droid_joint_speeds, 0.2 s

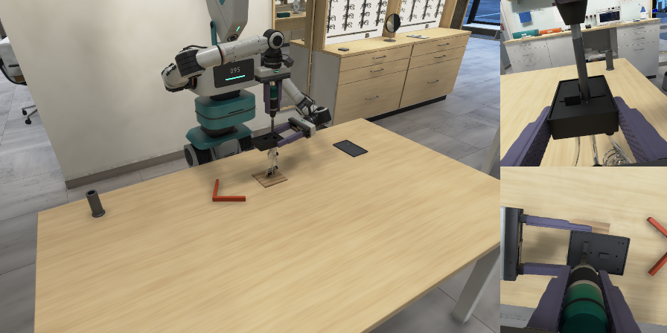R joints 113 11 -86 88 -67 99 84, 405 8 316, 0 0 -100, -9 -100 0, 34. L joints 23 32 -27 101 -68 69 -68, 414 12 183, -7 -98 -17, -100 7 0, 75. Torso joints 335. Base. Camera 1342 -708 784, -71 46 -53, 56 83 -3

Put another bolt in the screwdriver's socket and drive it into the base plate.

[-0.02, 0.01, -0.02, 0.02, -0.02, -0.02, 0.01, 0.81, 0.00, 0.00, 0.00, 0.00, 0.00, 0.00, 0.00, 0.49, 0.000, 0.000, 0.000, 0.00]
